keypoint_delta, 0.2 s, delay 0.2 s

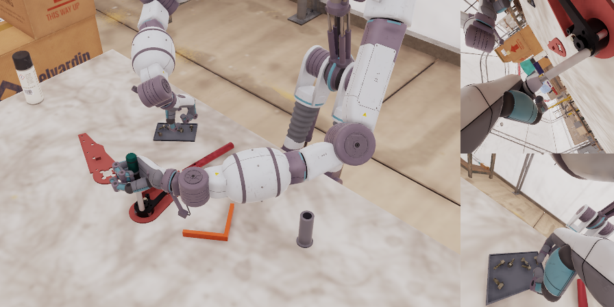R -197 1168 1469, 0 100 1, 66 -1 75, 5, tips 24 40 133, 27 76 136, 9 54 93. L -367 1022 1054, -96 0 -29, 29 5 -96, 0, tips 47 -77 128, 30 -52 80, 8 -50 80. Base. Camera 1970, -2 66 75, 100 3 0

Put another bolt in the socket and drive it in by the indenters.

R500499500496501496502501503t500500500i500500500m500500500 L500507501500496500500495500t499498498i501493494m500500499 B500500500
